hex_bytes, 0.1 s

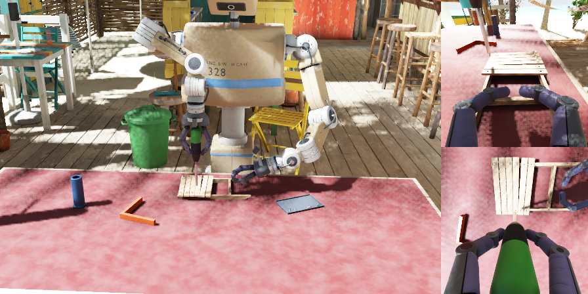R -84 637 1545, -1 100 -2, 100 1 -5, 28, tips 0 -22 145, 0 23 146. L 45 774 1614, -94 35 0, 0 0 100, 12, tips 0 15 130, 0 -14 131. Base. Camera 828, 0 37 93, 100 0 0

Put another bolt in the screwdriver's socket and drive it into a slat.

800800800800800800E56800800800800800800800800800800800800E61800800800800800800800800800
